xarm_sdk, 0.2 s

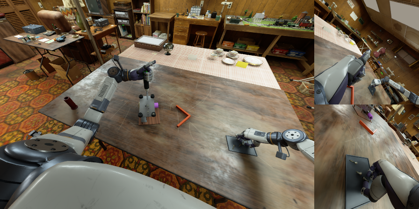R 547 -353 3, 0 0 -100, 40 92 0, 7, tips 18 32 106, 18 63 108, 6 44 74, -10 41 66, -21 39 60. L 565 220 309, -26 -96 -5, -96 26 -5, 0, tips 65 -95 79, 22 -35 62, 5 -31 64, -11 -30 63, -28 -41 73. Base. Head 22 49. Camera 121 28 652, 60 24 -76, 37 -93 0
right.set_servo_cartesian([547.4, -353.0, 3.2, -179.8, -0.1, 156.5])
right.set_gripper_position(59)
right.move_thumb(17.6, 31.6, 106.3)
right.move_index(17.7, 62.8, 107.9)
right.move_middle(6.2, 43.8, 74.0)
right.move_ring(-9.6, 40.5, 65.7)
right.move_little(-21.5, 39.3, 59.7)
left.set_servo_cartesian([564.6, 220.4, 309.3, -137.7, -86.0, -147.4])
left.set_gripper_position(0)
left.move_thumb(65.3, -95.2, 79.4)
left.move_index(22.4, -35.1, 62.1)
left.move_middle(5.3, -31.4, 63.7)
left.move_ring(-10.9, -30.1, 63.3)
left.move_little(-28.0, -40.7, 72.9)
base.move(0.0, 0.0, 0.0)
head.move(22.0, 49.4)

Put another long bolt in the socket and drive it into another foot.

right.set_servo_cartesian([547.4, -353.0, -1.4, -179.7, -0.1, 156.5])
right.set_gripper_position(55)
right.move_thumb(17.5, 31.6, 106.3)
right.move_index(18.0, 63.1, 108.1)
right.move_middle(6.2, 43.4, 73.8)
right.move_little(-21.3, 39.4, 59.5)
left.set_servo_cartesian([565.5, 220.9, 304.4, -135.0, -86.6, -150.2])
left.move_thumb(64.1, -96.0, 79.6)
left.move_index(22.0, -38.7, 59.1)
left.move_middle(5.2, -35.6, 57.1)
left.move_ring(-11.9, -33.8, 58.2)
left.move_little(-28.2, -40.5, 70.9)
head.move(21.9, 49.4)
